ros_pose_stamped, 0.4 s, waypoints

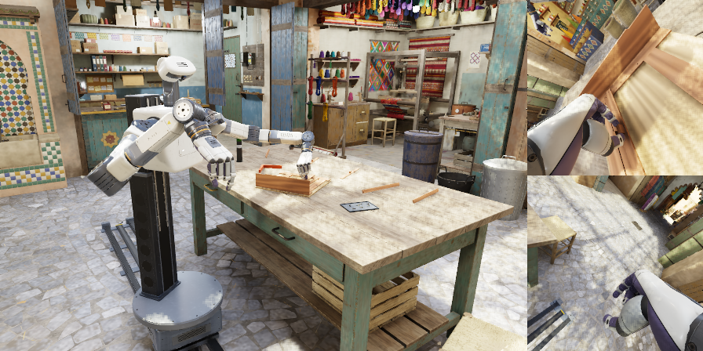R 561 -460 301, 0 0 -100, 97 -26 0, 21, tips 15 22 125, 15 72 125, 7 43 75, -10 40 66, -21 39 59. L 505 502 47, 24 -3 -97, 11 99 0, 5, tips 15 -33 124, 15 -61 125, 7 -45 64, -10 -43 57, -22 -42 52. Base. Camera 1062 -1295 609, -39 88 -28, 91 41 -1
right_pose: {position: {x: 0.5608, y: -0.4601, z: 0.3010}, orientation: {x: 0.794, y: 0.608, z: 0.002, w: 0.001}}
right_gripper: {position: 0.0208}
right_thumb: {thumb_x: 0.0147, thumb_y: 0.0220, thumb_z: 0.1246}
right_index: {index_x: 0.0148, index_y: 0.0722, index_z: 0.1253}
right_middle: {middle_x: 0.0066, middle_y: 0.0434, middle_z: 0.0746}
right_ring: {ring_x: -0.0099, ring_y: 0.0400, ring_z: 0.0663}
right_little: {little_x: -0.0209, little_y: 0.0388, little_z: 0.0593}
left_pose: {position: {x: 0.5049, y: 0.5016, z: 0.0465}, orientation: {x: 0.054, y: 0.991, z: -0.006, w: 0.122}}
left_gripper: {position: 0.0054}
left_thumb: {thumb_x: 0.0154, thumb_y: -0.0325, thumb_z: 0.1241}
left_index: {index_x: 0.0154, index_y: -0.0609, index_z: 0.1253}
left_middle: {middle_x: 0.0066, middle_y: -0.0450, middle_z: 0.0639}
left_ring: {ring_x: -0.0102, ring_y: -0.0427, ring_z: 0.0569}
left_little: {little_x: -0.0219, little_y: -0.0418, little_z: 0.0515}
base: {forward: 0.0000, left: 0.0000, turn_left: 0.000}

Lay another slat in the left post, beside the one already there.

right_pose: {position: {x: 0.5608, y: -0.4601, z: 0.3011}, orientation: {x: 0.794, y: 0.608, z: 0.003, w: 0.000}}
right_thumb: {thumb_x: 0.0148, thumb_y: 0.0219, thumb_z: 0.1246}
right_middle: {middle_x: 0.0066, middle_y: 0.0434, middle_z: 0.0747}
right_ring: {ring_x: -0.0099, ring_y: 0.0401, ring_z: 0.0666}
right_little: {little_x: -0.0210, little_y: 0.0389, little_z: 0.0593}
left_pose: {position: {x: 0.5057, y: 0.5009, z: 0.0438}, orientation: {x: 0.051, y: 0.992, z: -0.009, w: 0.116}}
left_gripper: {position: 0.0000}
left_thumb: {thumb_x: 0.0157, thumb_y: -0.0395, thumb_z: 0.1222}
left_index: {index_x: 0.0165, index_y: -0.0534, index_z: 0.1233}
left_middle: {middle_x: 0.0065, middle_y: -0.0450, middle_z: 0.0642}
left_ring: {ring_x: -0.0103, ring_y: -0.0428, ring_z: 0.0569}
left_little: {little_x: -0.0215, little_y: -0.0418, little_z: 0.0516}
